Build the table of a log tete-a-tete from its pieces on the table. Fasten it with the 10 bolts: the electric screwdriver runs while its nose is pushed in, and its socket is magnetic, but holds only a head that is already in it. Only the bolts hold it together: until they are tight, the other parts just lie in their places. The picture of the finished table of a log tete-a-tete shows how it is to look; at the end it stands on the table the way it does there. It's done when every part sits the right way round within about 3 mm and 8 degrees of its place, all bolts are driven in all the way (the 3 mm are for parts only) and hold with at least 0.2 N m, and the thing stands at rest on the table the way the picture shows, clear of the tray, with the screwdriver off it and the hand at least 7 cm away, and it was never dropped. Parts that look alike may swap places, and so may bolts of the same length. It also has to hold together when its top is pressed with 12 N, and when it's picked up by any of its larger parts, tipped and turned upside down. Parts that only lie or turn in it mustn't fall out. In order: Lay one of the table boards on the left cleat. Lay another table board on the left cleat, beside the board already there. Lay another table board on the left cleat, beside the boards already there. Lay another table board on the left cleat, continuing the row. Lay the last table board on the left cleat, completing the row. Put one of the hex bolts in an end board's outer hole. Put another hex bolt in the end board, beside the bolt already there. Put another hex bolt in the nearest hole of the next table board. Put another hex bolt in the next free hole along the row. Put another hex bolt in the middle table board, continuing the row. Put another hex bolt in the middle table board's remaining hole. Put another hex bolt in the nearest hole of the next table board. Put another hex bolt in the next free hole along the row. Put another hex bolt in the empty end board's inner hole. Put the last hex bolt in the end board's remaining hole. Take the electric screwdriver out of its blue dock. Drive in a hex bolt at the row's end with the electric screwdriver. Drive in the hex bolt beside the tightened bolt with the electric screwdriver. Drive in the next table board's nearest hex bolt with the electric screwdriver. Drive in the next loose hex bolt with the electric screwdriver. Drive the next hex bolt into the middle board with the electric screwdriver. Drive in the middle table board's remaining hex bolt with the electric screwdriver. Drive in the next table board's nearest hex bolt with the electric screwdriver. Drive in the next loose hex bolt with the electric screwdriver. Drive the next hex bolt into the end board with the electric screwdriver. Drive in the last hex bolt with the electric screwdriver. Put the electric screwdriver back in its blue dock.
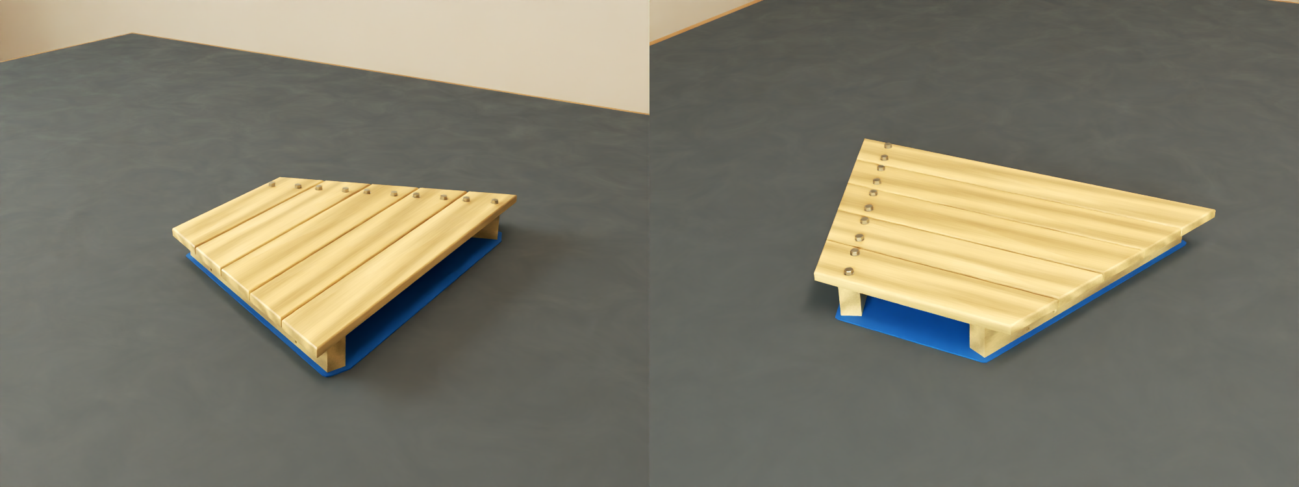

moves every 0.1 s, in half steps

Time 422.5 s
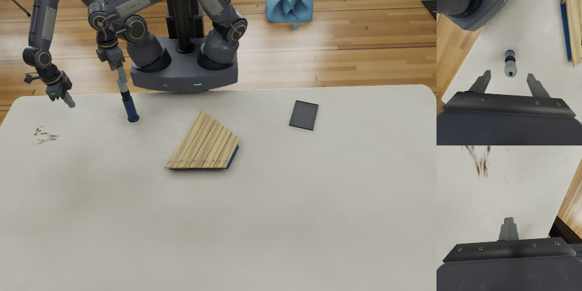C551 R351730485515599501490500599000e363616537 L403701492500600500559500419080e476620515

L508548498
L508554498
L504554500
L501546502
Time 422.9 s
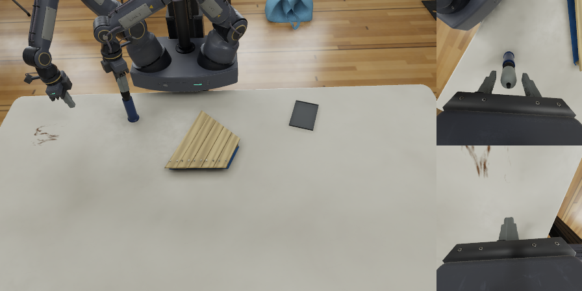C551 R351730485515599501490500599000e363616537 L404712492500600500559500419056e474622512

L502538504
L503524501
L503516501
hold
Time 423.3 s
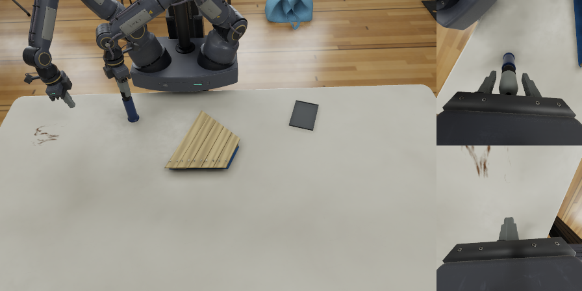C551 R351730485515599501490500599000e363616537 L404717492500600500559500419056e472624511

L501502502
L501498502500500500460
L501498502500500500460
L501498502500500500460
hold
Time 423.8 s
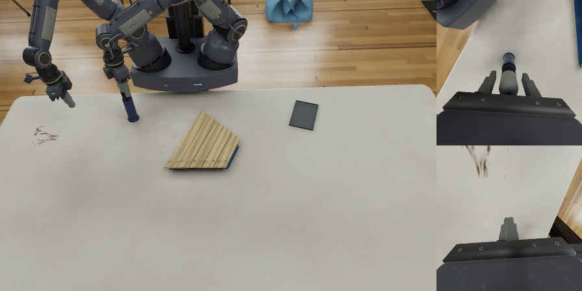C551 R351730485515599501490500599000e363616537 L404718492500600500559500419052e472624511

hold
L503498501498500501460
L504500500498500501490
L504500500500500500490
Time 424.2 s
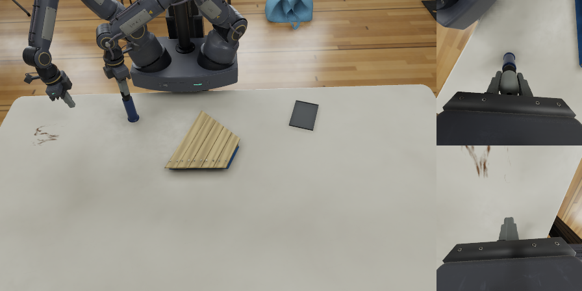C551 R351730485515599501490500599000e363616537 L404718492500600500559500419033e472624511

L504500500500500500490
hold
hold
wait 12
R503498501500500500514 L503498501
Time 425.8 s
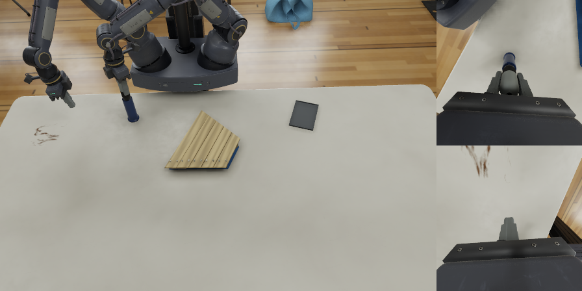C551 R351730485515599501490500599000e363616537 L404718492499600500559501419033e472624511

R509498500500506500510 L503492501
R519500497500514496500 L502480499
R538500492502528490500 L502458499
R558502486505544484500 L501436502
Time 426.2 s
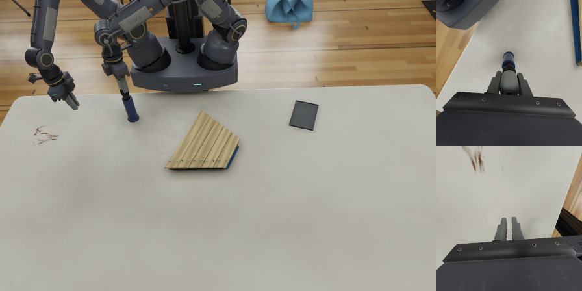C551 R355730484518598500501500600010e363616536 L404714491500600500559500419033e473623511

R579502483509558478500 L502418504
R593502480511566472500 L502408504
R597500478516568470500 L503408501
R596500477520568468500 L506414495
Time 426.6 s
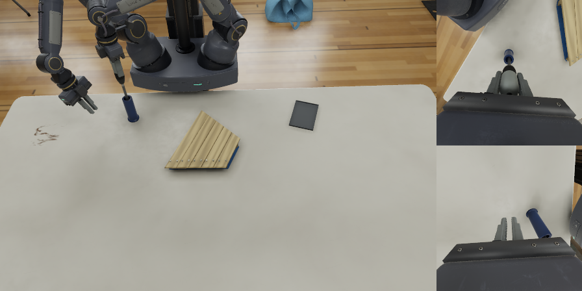C551 R373731479536593495545487588010e362617533 L404695491500600500559500419033e477619515

R596500477522568469500 L518432478
R595498479526566467500 L533454459
R598498477531564464500 L549476437
R597498478533562463500 L560496423
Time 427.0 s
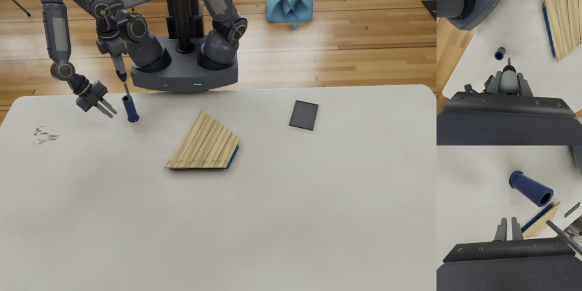C551 R396731472557582489575454547010e362620527 L411685481500600500559500419033e482617514

R597500478536560464500 L566506418
R597500478538558465500 L568508417
R594500477542554468500 L567506419
R596500477547554469500 L570506416
